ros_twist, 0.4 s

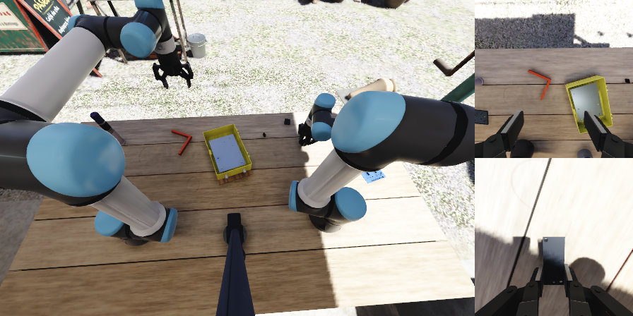R 448 -399 53, 0 0 -100, -93 -37 0, 28. L 561 207 350, 0 0 -100, -1 -100 0, 85. Camera -94 -4 847, 50 -3 -87, -6 -100 0

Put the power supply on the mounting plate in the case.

right_twist: {linear: {x: 0.008, y: 0.107, z: 0.072}, angular: {x: 0.25, y: 0.26, z: 0.34}}
right_gripper: {position: 0.001}
left_twist: {linear: {x: -0.102, y: -0.093, z: -0.080}, angular: {x: -0.21, y: -0.78, z: -0.58}}
left_gripper: {position: 0.060}
